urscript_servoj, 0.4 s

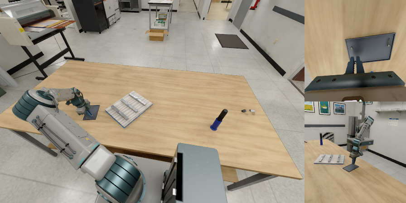R joints 19 65 -35 77 32 52 109, 501 -402 35, -14 -4 -99, 20 -98 1, 6. Torso joints 533. Base. Head -80 47. Camera -62 71 784, 12 -67 -73, -98 -17 0
servoj([0.3377, 1.1363, -0.6186, 1.3524, 0.5657, 0.9107, 1.8948])
rq_move(241)
set_torso([0.533])
set_base([0.000, 0.000, 0.0000])
set_head([-1.3954, 0.8162])

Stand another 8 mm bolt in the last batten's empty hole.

servoj([0.2554, 1.0028, -0.6332, 1.6352, 0.7280, 0.5248, 1.9827])
rq_move(255)
